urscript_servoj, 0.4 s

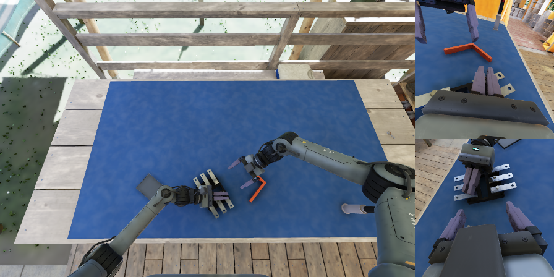R joints 56 43 -98 83 -50 28 6, 343 -140 108, -38 64 -67, 86 50 -1, 94. L joints -3 16 -37 77 -51 7 168, 257 -83 66, 3 -96 -29, -100 -3 1, 8. Torso joints 556. Base. Head 0 68. Camera 217 0 904, 37 0 -93, 0 -100 0
servoj([0.9794, 0.7515, -1.7165, 1.4491, -0.8791, 0.4861, 0.0998]) # right
rq_move(0) # right
servoj([-0.0585, 0.2716, -0.6506, 1.3443, -0.8818, 0.1224, 2.9280]) # left
rq_move(233) # left
set_torso([0.556])
set_base([0.000, 0.000, 0.0000])
set_head([-0.0002, 1.1873])

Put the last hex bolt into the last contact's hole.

servoj([-0.0560, 0.2712, -0.6505, 1.3426, -0.8826, 0.1224, 2.9290]) # left
rq_move(198) # left
